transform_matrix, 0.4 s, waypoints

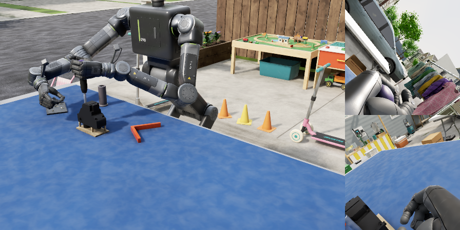R 578 -43 863, -44 77 -45, 87 50 0, 0, tips 18 37 106, 19 57 108, 6 44 74, -10 40 66, -21 39 60. L 542 -15 1043, 38 -92 13, -91 -39 -11, 0, tips 37 -64 103, 20 -35 72, 5 -34 71, -9 -30 66, -22 -31 61. Base. Camera 1397 1328 1423, -69 -62 -38, -66 75 0
right matrix: -0.228 0.866 -0.444 0.578 0.394 0.499 0.772 -0.043 0.891 0.001 -0.455 0.863; gripper: 0.000; thumb: 0.018 0.037 0.106; index: 0.019 0.057 0.108; middle: 0.006 0.044 0.074; ring: -0.010 0.040 0.066; little: -0.021 0.039 0.060
left matrix: -0.152 -0.914 0.377 0.542 0.075 -0.391 -0.917 -0.015 0.985 -0.111 0.128 1.043; gripper: 0.000; thumb: 0.037 -0.064 0.103; index: 0.020 -0.035 0.072; middle: 0.005 -0.034 0.071; ring: -0.009 -0.030 0.066; little: -0.022 -0.031 0.061
base: 0.000 0.000 0.000

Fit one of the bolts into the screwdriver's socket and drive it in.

right matrix: -0.228 0.866 -0.445 0.579 0.394 0.500 0.772 -0.043 0.891 0.000 -0.455 0.863; index: 0.019 0.056 0.108
left matrix: -0.141 -0.914 0.381 0.544 0.081 -0.394 -0.915 -0.014 0.987 -0.099 0.130 1.034; thumb: 0.035 -0.066 0.102; index: 0.022 -0.046 0.056; middle: 0.005 -0.044 0.059; ring: -0.011 -0.041 0.053; little: -0.022 -0.042 0.048
